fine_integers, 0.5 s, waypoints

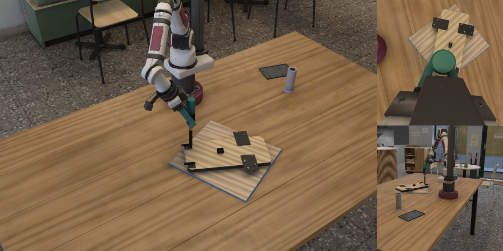R 313 -169 167, 17 47 -87, 94 -35 0, 30. Camera 1183 -754 1045, -63 42 -65, 55 83 0
31269,-16888,16743,-22823,-15877,-6043,2973

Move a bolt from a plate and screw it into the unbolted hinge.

47063,-5631,19678,-22859,-15816,-6076,34
